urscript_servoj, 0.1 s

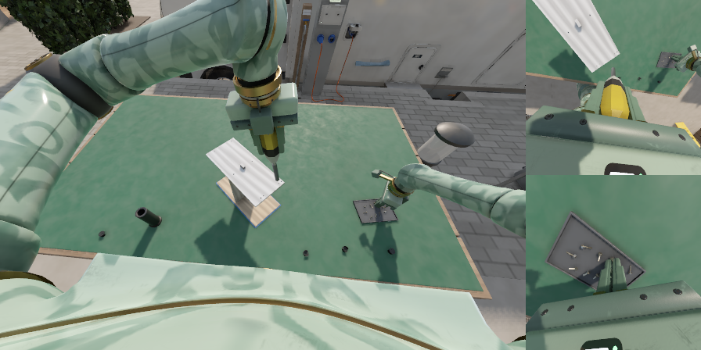R joints 59 51 -94 62 100 -61 -31, 447 -435 15, 0 0 -100, 89 -46 0, 2. L joints 90 21 -72 113 133 -120 136, 364 13 400, 0 -17 -98, 4 -98 17, 33. Torso joints 413. Base. Head 5 57. Camera 112 7 677, 54 5 -84, 9 -100 0
servoj([1.0244, 0.8815, -1.6480, 1.0863, 1.7419, -1.0596, -0.5475]) # right
rq_move(251) # right
servoj([1.5649, 0.3597, -1.2546, 1.9741, 2.3284, -2.0896, 2.3649]) # left
rq_move(179) # left
set_torso([0.413])
set_base([0.000, 0.000, 0.0000])
set_head([0.0943, 0.9914])

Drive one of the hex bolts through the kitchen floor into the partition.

servoj([1.0230, 0.8789, -1.6482, 1.0819, 1.7414, -1.0585, -0.5486]) # right
rq_move(255) # right
servoj([1.5500, 0.2285, -1.2587, 1.8575, 2.2534, -2.0681, 2.3362]) # left
rq_move(255) # left
